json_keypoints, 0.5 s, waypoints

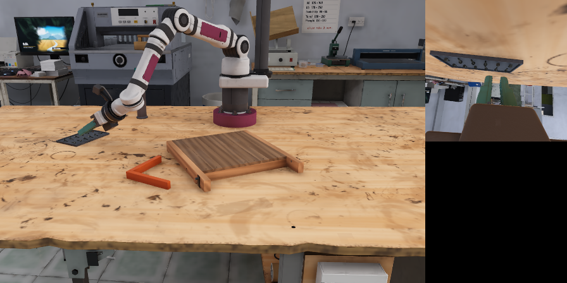R 266 -496 43, -36 -78 -51, 91 -42 0, 12. Camera 1349 -32 384, -94 -4 -33, -4 100 -1
{"arm": {"points": [309.4, -402.3, 104.3, 251.8, -489.4, 43.0, 280.9, -502.7, 42.9]}}

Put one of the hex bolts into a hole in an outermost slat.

{"arm": {"points": [302.9, -416.5, 74.3, 246.0, -505.0, 14.5, 275.2, -518.0, 14.4]}}
